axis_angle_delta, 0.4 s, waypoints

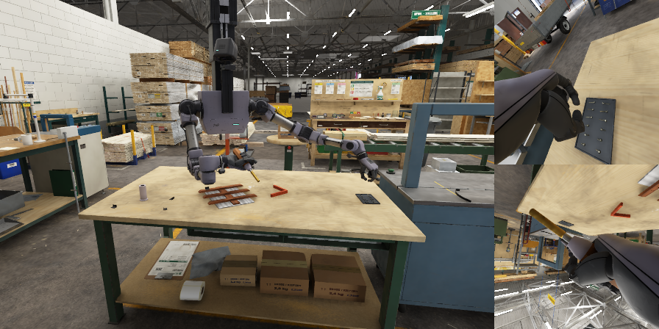R 524 25 1099, 26 81 53, -41 59 -70, 0, tips 36 61 104, 21 36 70, 5 35 70, -10 31 66, -25 29 63. L 451 752 874, 0 1 -100, -96 -29 -1, 1, tips 16 -34 108, 22 -58 109, 5 -44 74, -11 -40 66, -27 -38 60. Base. Camera 1679 -388 1384, -92 30 -26, 31 95 0

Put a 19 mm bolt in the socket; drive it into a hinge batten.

right position: 0.0 0.0 -4.0; rotation: -0.89 0.40 0.24 0.5; thumb: -0.1 0.3 -0.1; index: 0.1 0.8 -1.5; middle: 0.0 1.1 -1.2; ring: -0.1 1.0 -1.3; little: -0.2 1.0 -1.3
left position: 0.1 0.1 -4.1; rotation: -0.65 0.63 -0.43 0.6; gripper: 0.2; thumb: 0.0 0.0 0.0; index: 0.0 0.0 0.0; middle: 0.0 0.0 0.0; ring: 0.0 0.0 0.0; little: 0.0 0.0 0.0
base: 0.0 0.0 0.0
